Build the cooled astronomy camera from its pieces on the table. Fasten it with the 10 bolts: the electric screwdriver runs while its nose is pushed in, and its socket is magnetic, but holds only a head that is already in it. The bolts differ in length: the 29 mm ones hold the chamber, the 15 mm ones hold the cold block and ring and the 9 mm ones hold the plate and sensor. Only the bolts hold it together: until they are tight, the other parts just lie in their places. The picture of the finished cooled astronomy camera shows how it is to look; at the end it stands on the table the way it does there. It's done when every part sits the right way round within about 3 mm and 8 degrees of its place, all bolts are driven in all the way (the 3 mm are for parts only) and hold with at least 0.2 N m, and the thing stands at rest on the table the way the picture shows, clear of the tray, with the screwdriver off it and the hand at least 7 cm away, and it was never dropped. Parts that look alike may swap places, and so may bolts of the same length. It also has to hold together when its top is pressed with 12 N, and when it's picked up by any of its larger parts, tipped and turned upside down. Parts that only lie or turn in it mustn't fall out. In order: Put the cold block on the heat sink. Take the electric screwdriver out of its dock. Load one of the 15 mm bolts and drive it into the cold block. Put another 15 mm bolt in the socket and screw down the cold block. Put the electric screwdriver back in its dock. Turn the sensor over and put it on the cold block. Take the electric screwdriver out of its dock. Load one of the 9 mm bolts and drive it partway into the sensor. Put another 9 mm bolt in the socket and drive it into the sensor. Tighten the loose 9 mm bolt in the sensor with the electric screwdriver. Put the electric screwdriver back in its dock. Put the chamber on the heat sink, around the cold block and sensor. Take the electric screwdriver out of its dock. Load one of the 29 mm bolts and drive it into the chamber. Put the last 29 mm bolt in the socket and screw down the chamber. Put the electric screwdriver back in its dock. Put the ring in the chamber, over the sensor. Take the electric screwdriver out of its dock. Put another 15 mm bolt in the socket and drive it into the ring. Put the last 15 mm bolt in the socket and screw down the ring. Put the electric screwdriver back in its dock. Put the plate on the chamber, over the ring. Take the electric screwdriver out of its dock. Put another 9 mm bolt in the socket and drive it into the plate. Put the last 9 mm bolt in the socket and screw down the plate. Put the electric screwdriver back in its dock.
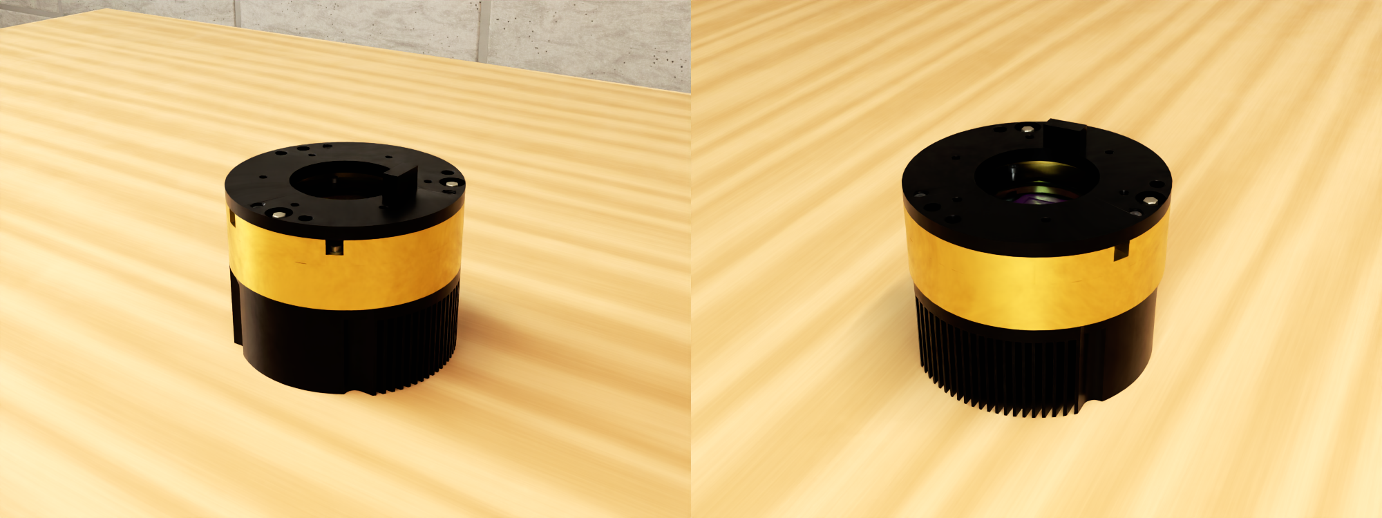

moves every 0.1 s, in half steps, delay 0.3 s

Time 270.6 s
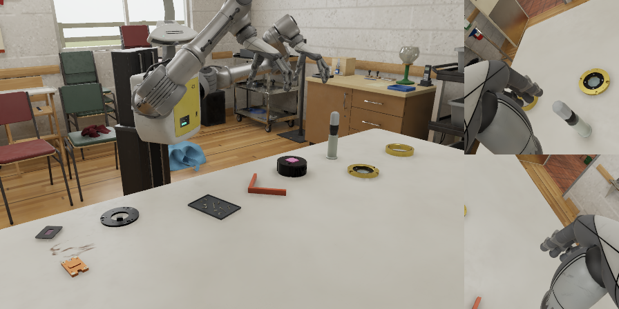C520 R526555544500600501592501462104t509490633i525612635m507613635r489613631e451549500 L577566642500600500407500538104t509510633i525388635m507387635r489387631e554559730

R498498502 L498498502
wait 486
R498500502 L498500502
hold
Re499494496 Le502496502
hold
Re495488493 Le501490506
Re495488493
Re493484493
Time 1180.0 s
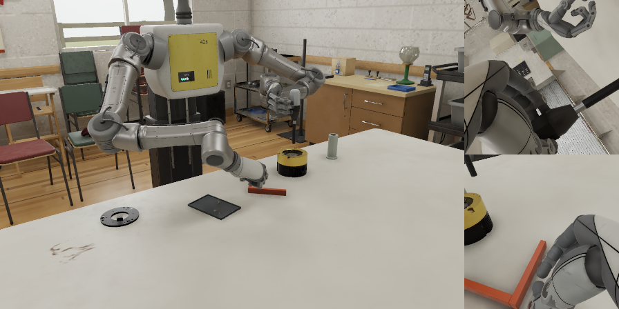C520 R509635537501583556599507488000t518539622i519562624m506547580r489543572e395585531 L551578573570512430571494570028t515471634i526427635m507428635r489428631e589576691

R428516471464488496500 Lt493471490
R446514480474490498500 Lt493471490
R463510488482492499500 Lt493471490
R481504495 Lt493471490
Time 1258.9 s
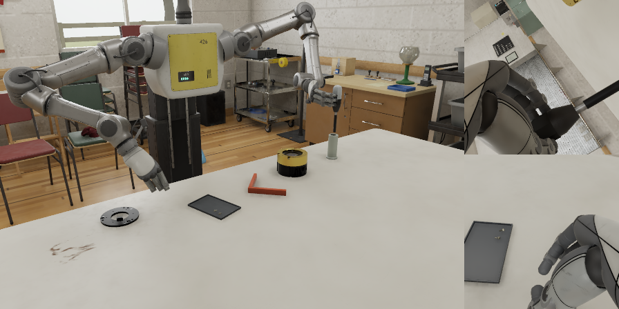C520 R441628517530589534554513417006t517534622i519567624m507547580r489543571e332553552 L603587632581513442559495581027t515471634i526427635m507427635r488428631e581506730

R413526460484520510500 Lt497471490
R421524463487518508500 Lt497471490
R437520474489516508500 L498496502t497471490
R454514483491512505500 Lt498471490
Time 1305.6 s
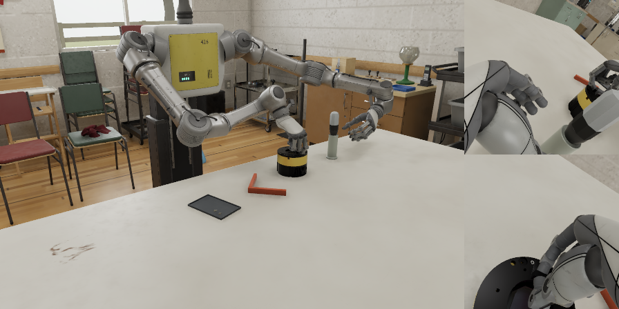C520 R558628590508599510554504416000t519546621i521559621m507549567r489547560e463594564 L619620634410543496490490599061t512488634i525410635m506410635r489410632e590569699

Rt500497500i500503501
Rt499490501i499508502m500499503r500499503
Rt497484501i497514502m500498507r500497506
Rt497482502i497516503m500498508r500497507
Rt499492501i497513503m500499507r500498507
Rt500499500i497511503m500500505r500500505
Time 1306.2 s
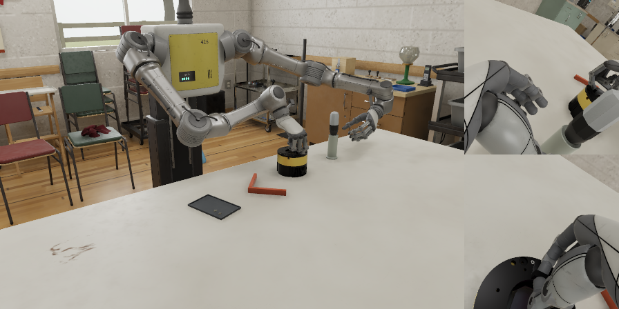C520 R558628590508599510554504416000t518541621i520562621m507548570r489546562e463594564 L619620634410543496490490599061t512488634i525410635m506410635r489410632e590569699

Rt500503500
Ri497508503m500501502r500500502
R498504498i498507504
hold
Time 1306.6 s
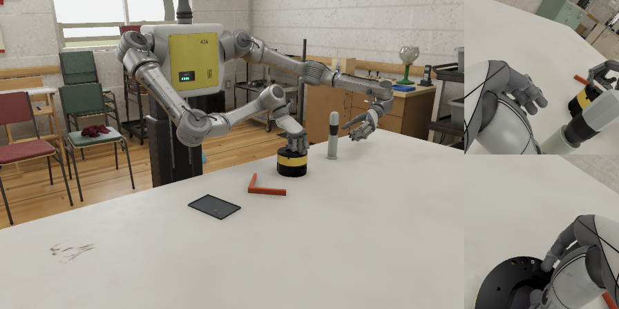C520 R558627590508599510554504416013t516529622i518572622m507546579r489544570e463594564 L619619634410543496490490599061t512488634i525410635m506410635r489410632e590569699

hold
Ri498504503
hold
Ri499500502
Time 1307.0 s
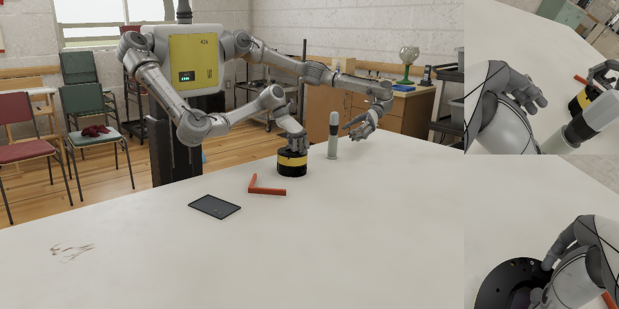C520 R558627590509599509554503416014t516531622i517575624m507547580r489543571e463593564 L619619634410543496490490599061t512488634i525410635m506410635r489410632e590569699

Ri499498502
Ri500497501
Ri500497501
Ri500496501
Ri500496501
Ri500497501
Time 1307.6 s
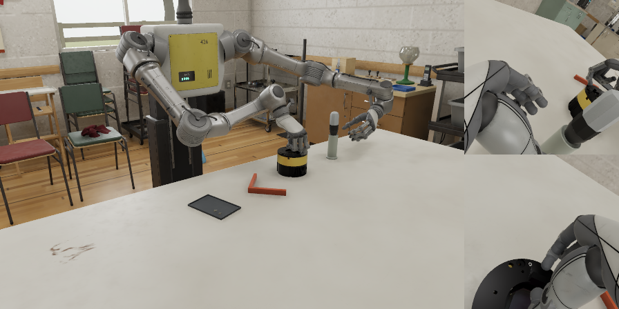C520 R558627589509599509554503416014t517531622i517576624m507547580r489543571e463593564 L619619634410543496490490599061t512488634i525410635m506410635r489410632e590569699

hold
hold
Ri500499501
hold
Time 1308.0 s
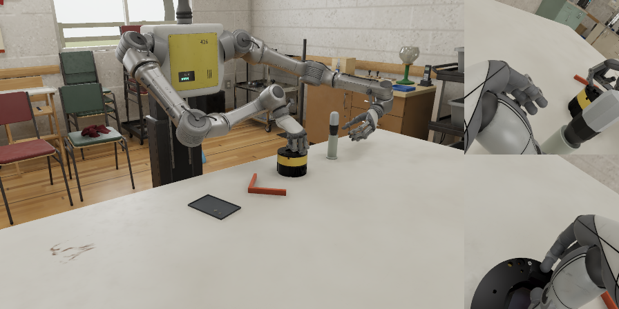C520 R558627589508599510554504416012t517531622i518571624m507547580r489543571e463593564 L619619634410543496490490599061t512488634i525410635m506410635r489410632e590569699

Ri499500500
R499504506i500501500
R499502506i499500500
R499494506i500500501e507492497
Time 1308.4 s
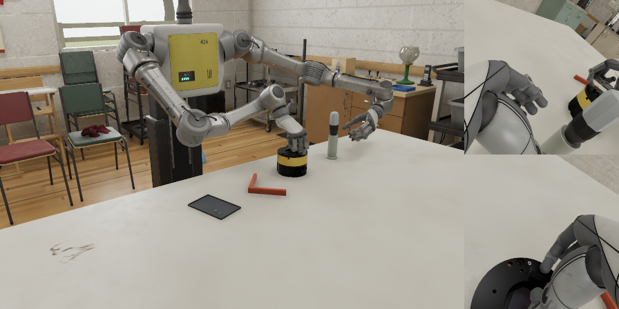C520 R558627589508599509554503416011t517531622i518570624m507547580r489543571e463593564 L619619634410543496490490599061t512488634i525410635m506410635r489410632e590569699

R499484504e512480490
R501472504i500498500e517470482
R498462502
R496464499e512478490
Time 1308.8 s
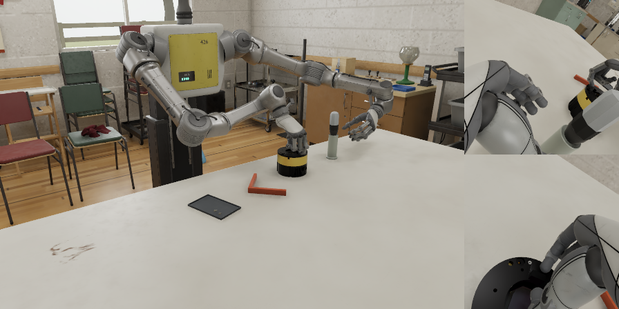C520 R558627589508599509554504416012t517531622i517572624m507547580r489543571e464593563 L619619634410543496490490599061t512488634i525410635m506410635r489410632e590569699

R496470499
R498482500
hold
hold
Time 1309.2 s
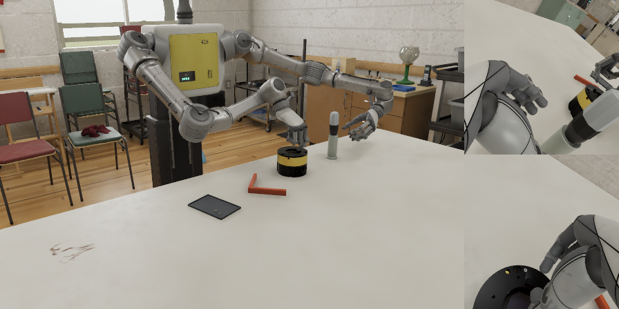C520 R558619590508599510554504416011t517531622i518570624m507547580r489543571e466587560 L619619634410543496490490599061t512488634i525410635m506410635r489410632e590569699

hold
hold
hold
hold
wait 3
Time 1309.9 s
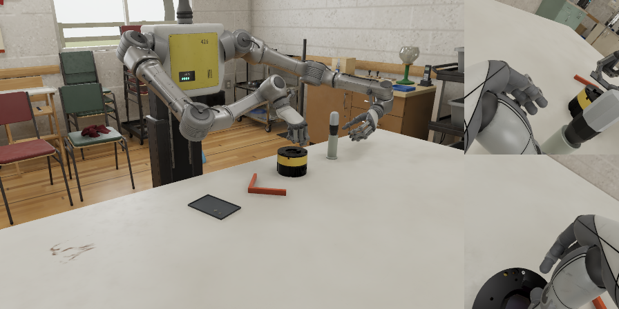C520 R558619590508599510554504416011t517531622i518570624m507547580r489543571e466587560 L619620634410543496490490599061t512488634i525410635m506410635r489410632e590569699

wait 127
R496498499t500501500i500499499 L496494499
R489492492t500502500i501497499r500500499 L496482497501500496500
R480486483498500500500t500505499i501494498m500500497r500500497e492482470 L493466491502498490500
R466478470498498500500t500508498i501491497e487460443 L491442482503496482500e505458543
R452472456t501506498i501494498m500500496r500500497e475442423 L486420476504494476500
R440470442500496500500t500499501i500503502m500500502r500500502e461432413 L483402469505494470500
R433470435500496502500i499504503r500500503e446446419 L479394464505492466500
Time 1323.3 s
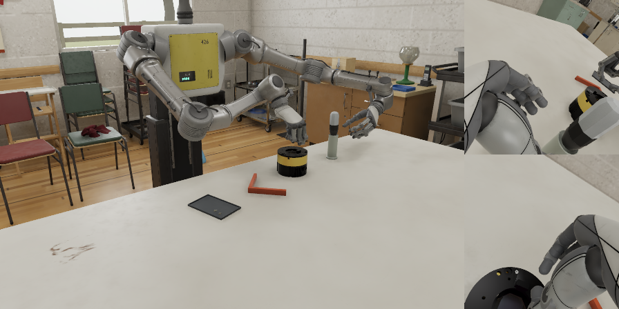C520 R556617587508599509554503416006t517534622i519566623m507547578r489543569e465586557 L619615632412547496489489599061t512488634i525410635m506410635r489410632e590567702

R426476430500496502500t499497502m500500502 L476390460505492464500
R424482432500496502500t500500501i500499500m500500502e420484443 L474392460506492462500
R424490430500496502500t500503500i500497499m500500501 L474394456506490460500
R426494428498496502500t501506498i501494497m500500498r500500497 L475398454506490458500
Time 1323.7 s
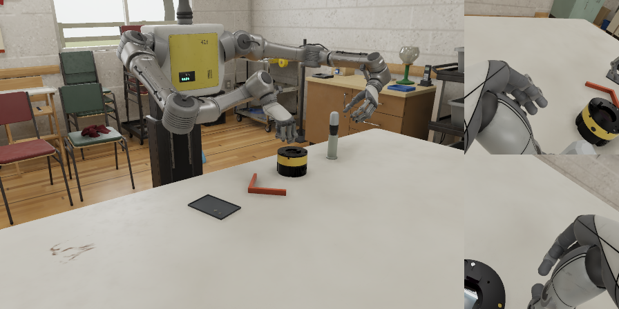C520 R542611573508599508557502418005t517535622i518566624m507547579r489543571e452574537 L616593624427568495482488598061t512488634i525410635m506410635r489410632e591546716

R428502428t501507497i501493497m500500496e409486460 L475402452507490455500
R428508428500496502500t500501500i500500501m500500501r500500501 L475404450505490452500
R428516430500496502500t500500501i500501501m500500502r500500502 L471410451506490448500
R429522432498496502500t500502500i500499500m499500500r500500499 L466420456509490445500
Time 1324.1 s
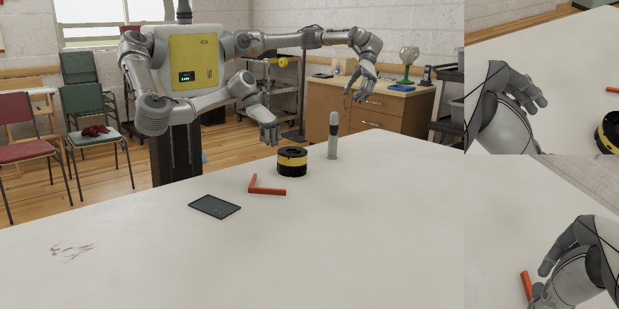C520 R526610558507599507559502419000t518540621i519561622m507547577r489544569e433571527 L612573614452588495472490595061t512488634i525410635m506410635r489410632e590526720

R431528435t500505499i501495498m500500496r500500497e405490485 L464442470505496440500
R433532437498496500500t500504499i500496499r500500497 L466468487502504438500
R433538439t500503499i500497499m500500497r500500497 L466496511498514437500
R434542441500498500500t499496501i499503502m500500502r500500503 L467518527493522438500
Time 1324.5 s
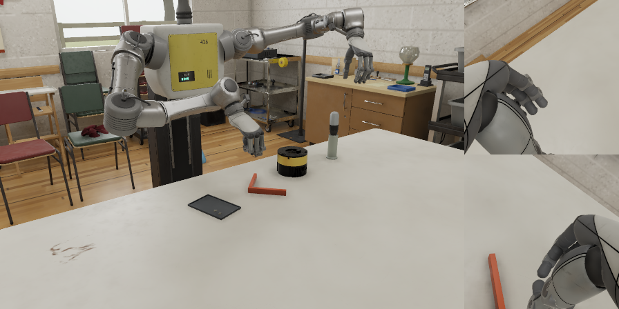C520 R511615543506600507561502421000t518542621i520560622m507547577r489543569e411569522 L608557605491600499463498593061t512488634i525410635m506410635r489410632e590517717

R443540451500498500500r500500504e428494505 L470534538494526446500
R452538458498498500500 L472542540497526455500e445398528
R457538463498498500500m500500502 L475550541498526459500
R459540461500498500500m500500502 L477556543496524459500
